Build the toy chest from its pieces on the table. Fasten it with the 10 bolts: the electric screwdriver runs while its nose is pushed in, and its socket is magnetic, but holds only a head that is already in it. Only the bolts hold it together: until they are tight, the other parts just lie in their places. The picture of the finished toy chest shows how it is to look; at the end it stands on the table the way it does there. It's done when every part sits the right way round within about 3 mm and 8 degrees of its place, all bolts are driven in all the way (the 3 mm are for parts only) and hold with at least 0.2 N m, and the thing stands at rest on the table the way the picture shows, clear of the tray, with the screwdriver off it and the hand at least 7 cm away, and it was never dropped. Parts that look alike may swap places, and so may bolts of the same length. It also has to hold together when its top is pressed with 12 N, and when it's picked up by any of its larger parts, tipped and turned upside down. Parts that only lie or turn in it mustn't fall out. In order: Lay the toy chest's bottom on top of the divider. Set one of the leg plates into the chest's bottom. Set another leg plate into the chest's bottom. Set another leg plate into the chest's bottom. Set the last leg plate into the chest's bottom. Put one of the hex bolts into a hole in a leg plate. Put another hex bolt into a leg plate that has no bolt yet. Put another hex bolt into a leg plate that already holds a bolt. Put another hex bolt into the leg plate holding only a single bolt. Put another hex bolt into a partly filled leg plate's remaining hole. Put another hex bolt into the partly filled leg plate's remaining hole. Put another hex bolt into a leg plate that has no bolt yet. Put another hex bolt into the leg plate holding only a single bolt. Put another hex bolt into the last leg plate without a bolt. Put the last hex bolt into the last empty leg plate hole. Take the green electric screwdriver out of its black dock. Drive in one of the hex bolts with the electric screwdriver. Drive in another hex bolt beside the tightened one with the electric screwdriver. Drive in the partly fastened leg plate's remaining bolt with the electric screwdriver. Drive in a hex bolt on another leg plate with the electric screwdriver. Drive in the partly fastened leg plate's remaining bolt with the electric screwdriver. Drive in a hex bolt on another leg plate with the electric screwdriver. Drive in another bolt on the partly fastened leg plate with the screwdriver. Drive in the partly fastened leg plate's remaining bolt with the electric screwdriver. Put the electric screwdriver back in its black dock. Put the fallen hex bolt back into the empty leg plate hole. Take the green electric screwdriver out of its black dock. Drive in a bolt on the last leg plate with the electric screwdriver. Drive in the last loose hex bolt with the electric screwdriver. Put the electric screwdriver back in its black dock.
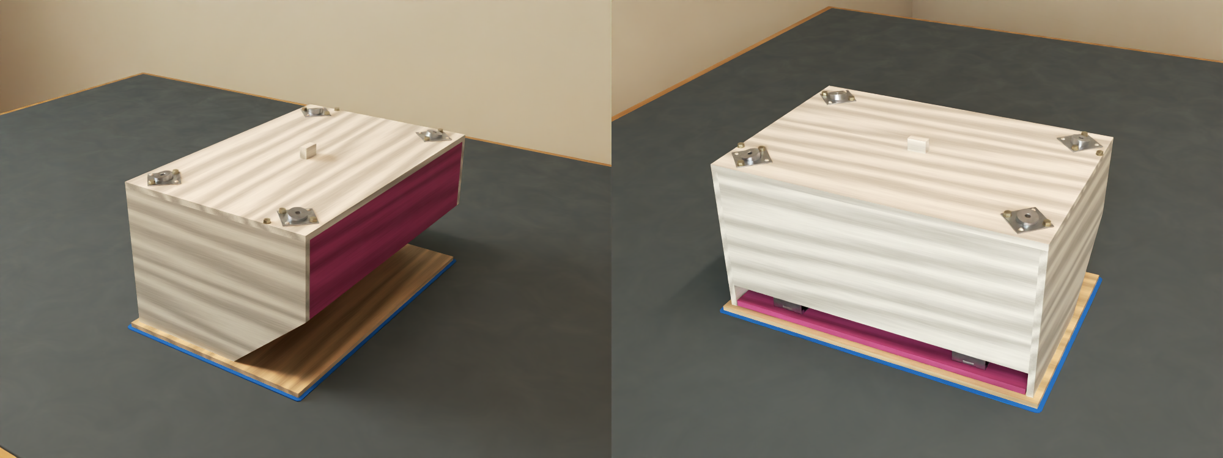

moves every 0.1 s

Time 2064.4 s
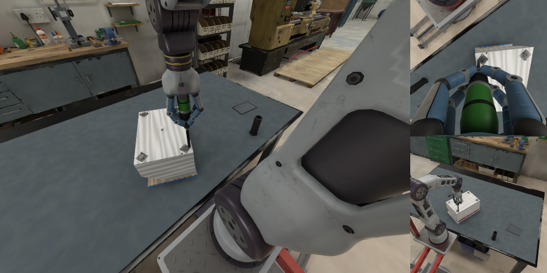C546 R484570337500600498402500482004t518490645i518510645m482512645r482488645e531470265

R500504500i505464475m505461473r505538474
Ri505464475m505461473r505538474
Ri505464475m505461473r505538474
R500504499i505464475m505461473r505538474
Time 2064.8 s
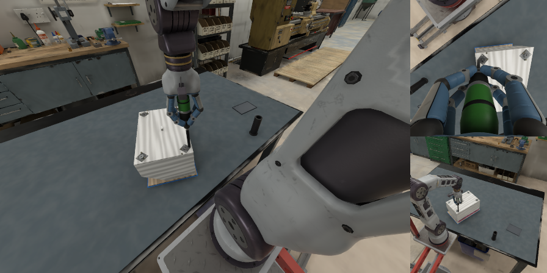C546 R484570337500600498402500482004t518490645i518510645m482512645r482488645e531470265

Ri505464475m505461473r505538474
Ri505464475m505461473r505538474
R501504500i505464475m505461473r505538474
Ri505464475m505461473r505538474
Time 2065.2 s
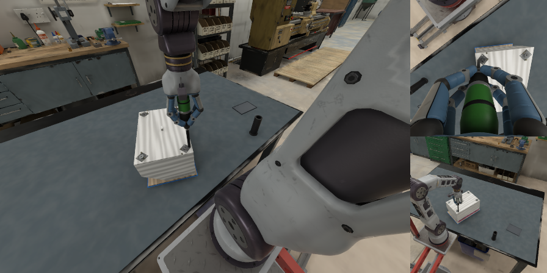C546 R485571337500600498402500482004t518490645i518510645m482512645r482488645e531470265

Ri505464475m505461473r505538474
R500504499500500500500i505464475m505461473r505538474
Ri505464475m505461473r505538474
Ri505464475m505461473r505538474
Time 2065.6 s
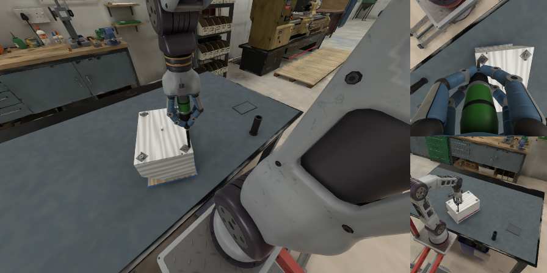C545 R484571337500600498402500482004t518490645i518510645m482512645r482488645e531470265

R500504500i505464475m505461473r505538474
R500505500i505464475m505461473r505538474
Ri505464475m505461473r505538474
Ri505464475m505461473r505538474
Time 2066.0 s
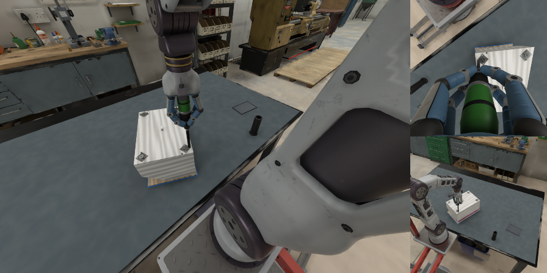C545 R484571337500600498402500482004t518490645i518510645m482512645r482488645e531470265

R500504499i505464475m505461473r505538474
Ri505464475m505461473r505538474
Ri505464475m505461473r505538474
Ri505464475m505461473r505538474
